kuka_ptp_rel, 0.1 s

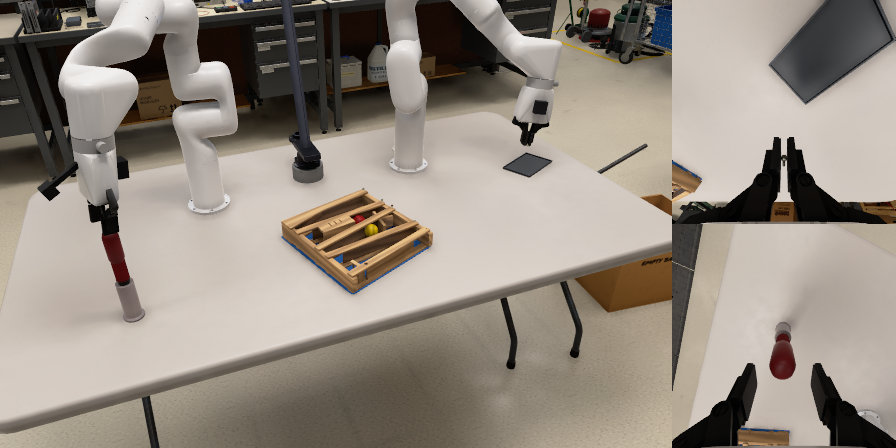R joints -8 0 -18 113 -6 61 45, 501 -566 261, 5 -13 -99, -93 -37 0, 58. L joints -58 -10 -1 143 11 53 96, 273 620 138, 9 -16 -98, 32 94 -12, 6. Camera 1566 -414 833, -81 26 -53, 33 94 -4

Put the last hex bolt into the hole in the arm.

L: PTP_REL {A1 1.93, A2 0.13, A3 -0.16, A4 -0.25, A5 1.78, A6 0.79, A7 -8.52}
L: GRIP(0.0)
